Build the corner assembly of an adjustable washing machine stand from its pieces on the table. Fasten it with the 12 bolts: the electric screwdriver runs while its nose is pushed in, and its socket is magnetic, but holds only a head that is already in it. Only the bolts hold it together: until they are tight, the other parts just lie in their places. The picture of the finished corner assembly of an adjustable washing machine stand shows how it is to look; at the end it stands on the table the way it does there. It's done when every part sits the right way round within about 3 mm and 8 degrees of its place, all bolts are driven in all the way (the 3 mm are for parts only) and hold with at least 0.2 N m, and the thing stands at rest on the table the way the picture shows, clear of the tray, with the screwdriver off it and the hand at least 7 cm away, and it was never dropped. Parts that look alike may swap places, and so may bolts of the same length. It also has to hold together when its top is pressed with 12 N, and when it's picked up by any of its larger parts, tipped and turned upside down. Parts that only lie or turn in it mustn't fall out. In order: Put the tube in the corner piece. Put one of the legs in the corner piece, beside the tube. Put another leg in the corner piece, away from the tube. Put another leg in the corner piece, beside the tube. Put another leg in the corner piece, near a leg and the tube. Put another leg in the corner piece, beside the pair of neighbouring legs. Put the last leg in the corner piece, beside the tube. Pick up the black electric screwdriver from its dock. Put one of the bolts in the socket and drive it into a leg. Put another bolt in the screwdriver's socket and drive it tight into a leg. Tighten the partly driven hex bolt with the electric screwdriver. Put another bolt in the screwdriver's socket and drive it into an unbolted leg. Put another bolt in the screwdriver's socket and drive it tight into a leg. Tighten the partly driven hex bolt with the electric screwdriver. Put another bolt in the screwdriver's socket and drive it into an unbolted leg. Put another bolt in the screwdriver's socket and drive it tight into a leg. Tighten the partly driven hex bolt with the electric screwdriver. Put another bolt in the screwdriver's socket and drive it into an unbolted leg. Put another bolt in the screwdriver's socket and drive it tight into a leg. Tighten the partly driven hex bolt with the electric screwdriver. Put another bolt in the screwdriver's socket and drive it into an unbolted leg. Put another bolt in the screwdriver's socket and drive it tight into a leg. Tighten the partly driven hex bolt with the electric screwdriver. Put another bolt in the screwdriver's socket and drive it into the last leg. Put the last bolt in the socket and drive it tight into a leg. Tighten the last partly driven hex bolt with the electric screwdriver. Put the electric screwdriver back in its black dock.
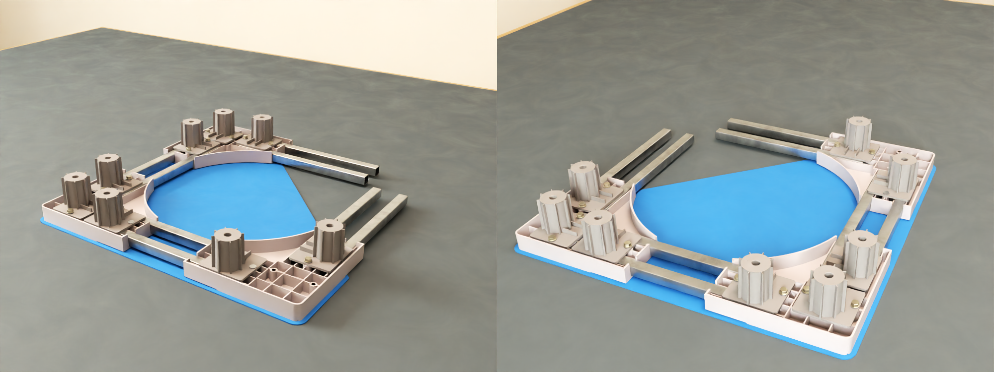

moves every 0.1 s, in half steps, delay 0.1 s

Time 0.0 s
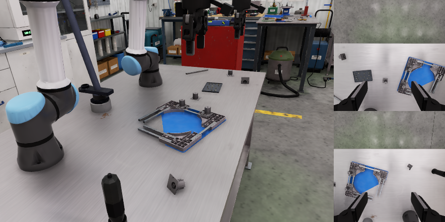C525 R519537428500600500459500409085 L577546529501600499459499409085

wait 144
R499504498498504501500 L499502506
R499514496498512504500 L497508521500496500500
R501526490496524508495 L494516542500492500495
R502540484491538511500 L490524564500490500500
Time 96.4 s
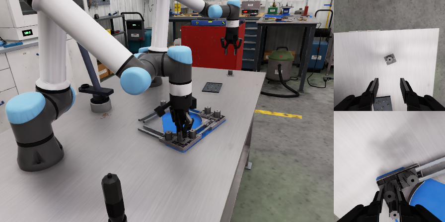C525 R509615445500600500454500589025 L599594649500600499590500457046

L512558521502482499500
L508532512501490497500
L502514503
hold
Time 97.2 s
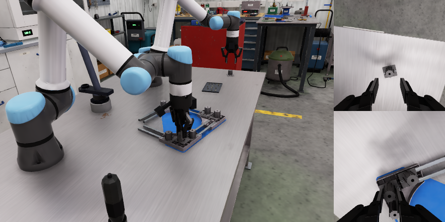C525 R509615445500600500454500589025 L602607654501600500596499471046

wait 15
L500502500
R500506500502502499500 L499514498500510500500
R501512502505500497500 L498530494503520501500
R501514502 L500542493503522501500
R501510502 L500546493503520501500
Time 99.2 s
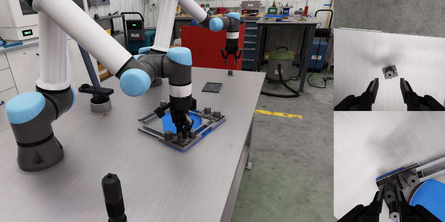C525 R509616445501600501455499589025 L601610653501600501593500464046

R500506500 L499538496501514502500
L500530500
L501524502
L500520500
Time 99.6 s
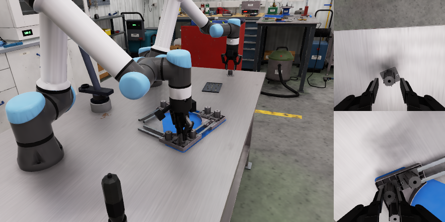C525 R509618445501600502454499589025 L601618652500600502589501454046

L500512500
L500504500
hold
L500500500500500500468
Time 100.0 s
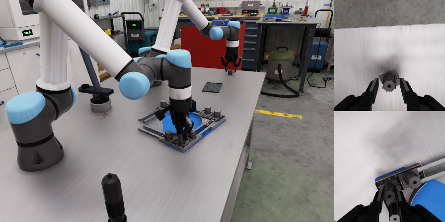C525 R509618445501600502454499589025 L601621652500600502589501454046

hold
hold
hold
hold
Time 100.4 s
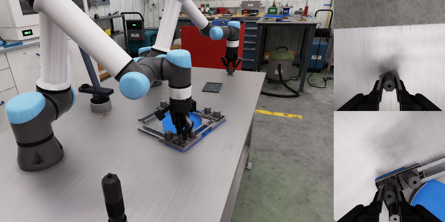C525 R509618445501600502454499589025 L601621652500600502589501454025

hold
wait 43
R500502500500500500515 L500498500
R500502500500500500512 L500482500
R500498500 L501462497
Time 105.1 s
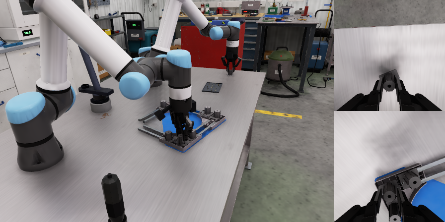C525 R509618445501600502454499589042 L601621652500600502589501454025

R500480500 L498438489500506500500
R502462496 L494420477500512500500
R508442480499492498500 L487410463500520500500
R512434461500480500503 L480416451499526503500
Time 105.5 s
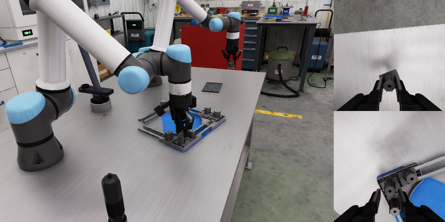C525 R509612444502600502454499589038 L601606649501600502586500449025

R517432436500468500500 L478418442498530501500
R523440415500460500500 L480424434498532501500
R524446407498456501500 L478438428499534503500
R526448406498454501504 L474452421499534503500
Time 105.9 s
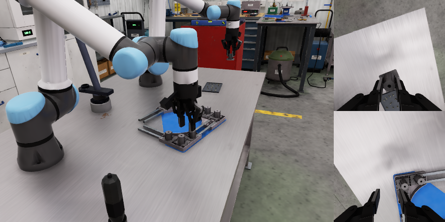C525 R514597426502600502429500571041 L595587633501600502569501428025

R524448407497454499500 L471468416498532501500
R520448407497454499500 L471478413498532501500
R514450406498454501500 L468488406498534501500
R509454410498454501504 L466496402498534501500
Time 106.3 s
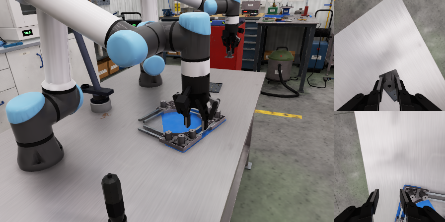C525 R518586408501600502411501546045 L590582617501600502552501415025

R502458412498454501500 L465498401498532501500
R492460416497454499500 L464498399498532501500
R481468421499456498500 L466498402498532501500
R472470422500454500505 L468500401498534501500
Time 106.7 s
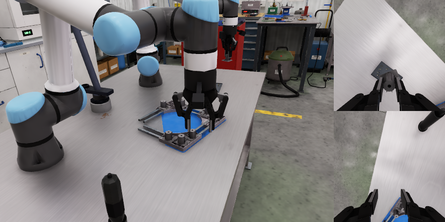C525 R517577387501600501400501508049 L581582592501600502527501404025

R463474423498454501500 L467500400498532501500
R456478426498454501500 L466500398498532501500
R446482430498454501500 L466502398497532499500
R437486434498454501504 L465504401496532501500
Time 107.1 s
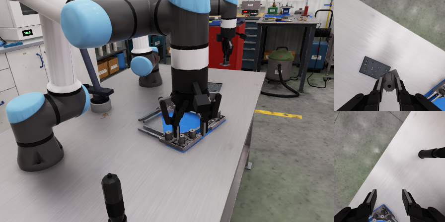C525 R507572371501600501404501473054 L573582570501600501502501400025

R426490439497456499500 L465502401498532501500
R415494441498456501500 L465500401498532501500
R409494443498454501500 L464500399498534501500
R409494446498454501504 L462502400497534499500
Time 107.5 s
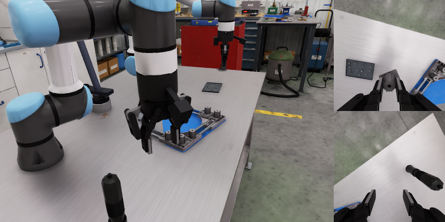C525 R492570359501600501416501446058 L567582550500600501480501402025

R410494447498456501500 L463502397497532499500
R417496452499460503500 L468498398497532499500
R437498463499468503500 L468498401498532501500
R456498474498478501500 L466502402498532501500
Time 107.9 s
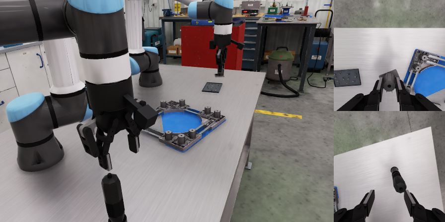C525 R472569347500600501440501420062 L558582525501600500453501412025

R477498487498490501500 L468508401498532501500
R492500496 L472514403498532501500
L472526411498532501500
L472540418497532499500
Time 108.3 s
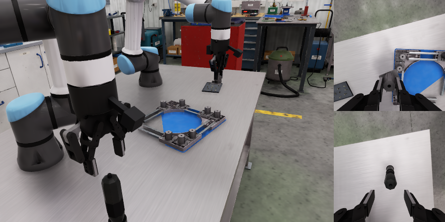C525 R469569345500600500443500418062 L551585504500600500433500426025

L473556424497532499500
R500500500 L478566431497532499500
L480574434498532501500
L482574437497530499500
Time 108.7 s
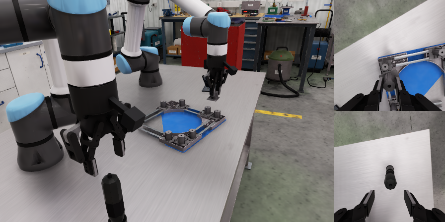C525 R469569345500600500443500418062 L546597490500600500418500442025

L489568455497522499500
L492560474497514499500
L498548489
L499540498
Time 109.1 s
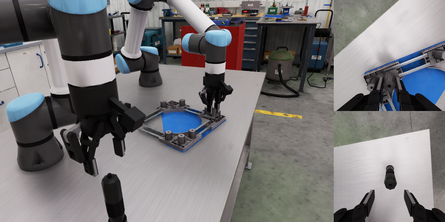C525 R469569345500600500443500418062 L543612481500600499411499455025

L500526500500500500500
hold
hold
hold
hold
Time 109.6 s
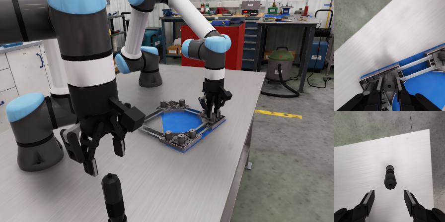C525 R469569345500600500443500418062 L543615481500600499411499455025

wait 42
R500502500500492500503 L500504500501500497500
R499506498500480500503 L498510501499502496500
R501512497500472500492 L498514501
R502514496500468500500 L500514500499500498500
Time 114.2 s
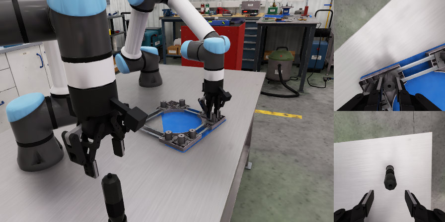C525 R469570345500600500454500411055 L543617481502600499410501455025

R501514497500466500500 L500510500
R499514498500468500497
R501522497499476498494
R502536499499486498500
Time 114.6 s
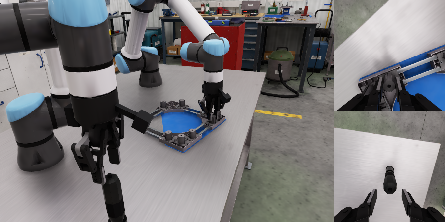C525 R469574344500600500476500403050 L543618481502600498411501455025

R498548501500494500496
R498554501
R497552499
R499542498
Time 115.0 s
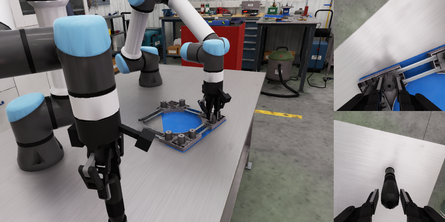C525 R469584345500600501479501402046 L543618481502600498411501455025

R500528500
hold
R500500500498500501503
R500500500498500501503
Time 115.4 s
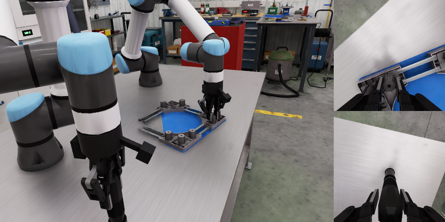C525 R469589345500600500479500402049 L543618481502600498411501455025

R500500500500500500460
R500500500500500500460
R500500500500500500460
R500502500500500500490
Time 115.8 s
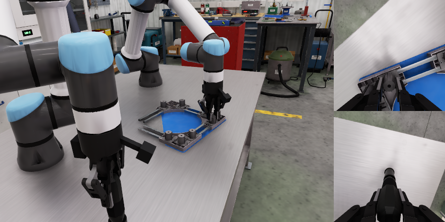C525 R469588344500600500479500402034 L543618481502600498411501455025

R500500500500500500490
R500500500500500500490
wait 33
L498502501500500500514
R500490500 L498502501500500500512
R502472499
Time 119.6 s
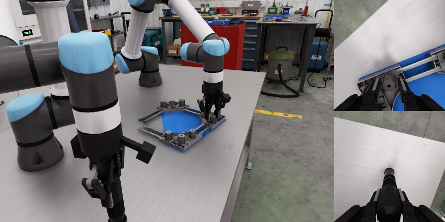C525 R469588344500600500479500402034 L543618481502600499411501455040

R502448499 L500486500
R499430498 L500464500
R499418498 L501434504500498500500
R502414499 L499412510500496500497
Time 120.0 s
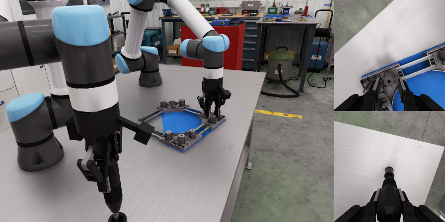C525 R469577344500600500479499402034 L543613481502600498411501455038

R502422499 L503398515500494500500
R502438499 L505394518501490502500
R502462499 L507390522501488502500
L510392522501488502497
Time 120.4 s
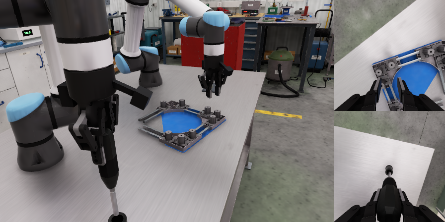C525 R469561344500600500479500402034 L544587485503600498414501449034

L511392524501488502500
L509394525501488502500
L508402531501488502500
L508410538501488502496
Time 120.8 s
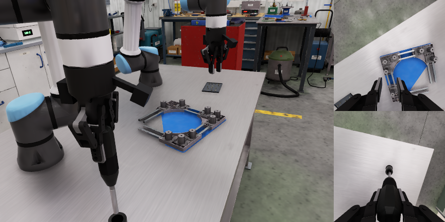C525 R469561344500600500479500402034 L545567490502600498418501442031

L511422548501488502500
L514436558503488501500
L519454569503488501500
L520468578501488502497
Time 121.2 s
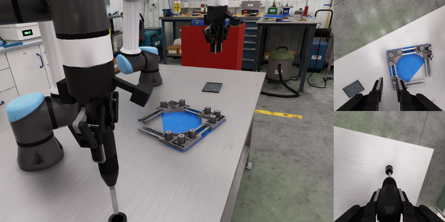C525 R469561344500600500479500402034 L548551501502600499424501435027

L525480589500488500500
L528492597500488500500
L530496603501488502500
L532498609503488501497
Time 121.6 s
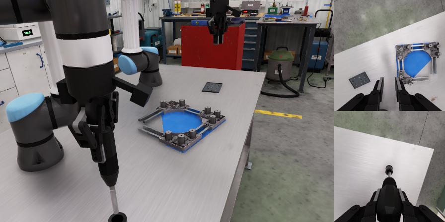C525 R469561344500600500479500402034 L554547522502600498430500428025

L529498605503490501500
L528500604502488499500
L528502604502488499500
L528502604503488501496
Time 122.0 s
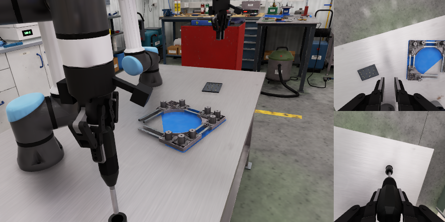C525 R469561344500600500479500402034 L560547545502600498437500422022

L529506601503488501500
L528514597502488499500
L523526585502488499500
L521538575503488501497
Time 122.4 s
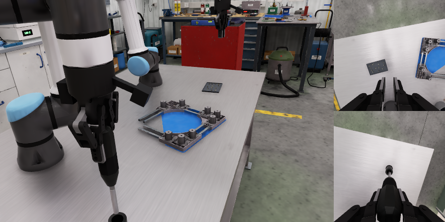C525 R469561344500600500479500402034 L566550567502600498444500417018

L518552563503490501500
L515568555502488499500
L512578543502488499500
L508590533500488500496
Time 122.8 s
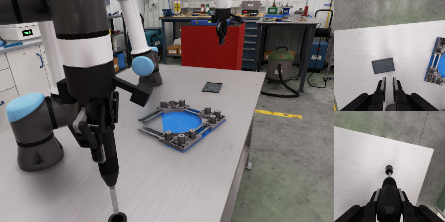C525 R469561344500600500479500402034 L569562580501600499452500412015

L505602526500488500500
L504610524502488499500
L503612522502488499500
L504612521502488499500
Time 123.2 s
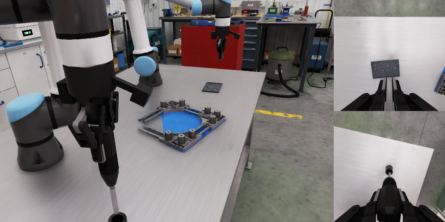C525 R469561344500600500479500402034 L570584586500600499460499408011

L506606520501490497500
L506604520502490499503
L507580514502492499500
L504558507501496497495
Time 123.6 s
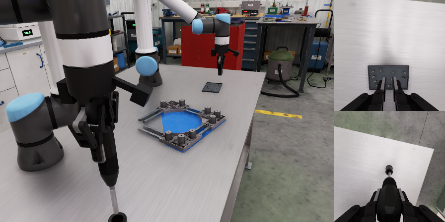C525 R469561344500600500479500402034 L572609591500600500468500405014

L501532502
L500512500
hold
hold
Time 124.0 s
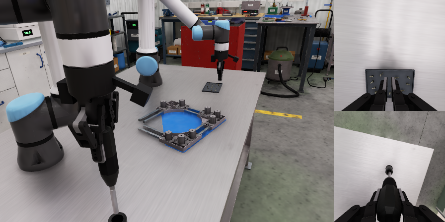C525 R469561344500600500479500402034 L572613592501600500468500405007

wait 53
L498496501500496500500
L496488505500490500500
L490496514501476497500
L481512525499458496500
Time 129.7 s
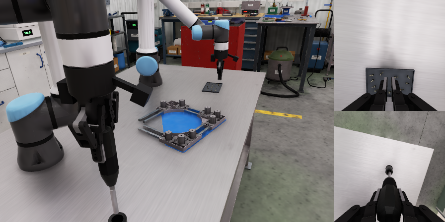C525 R469561344500600500479500402034 L571611592502600500474500404007

L478524529498452494500
L480530528498456494500
L486534519499470496500
L493534507501486497500
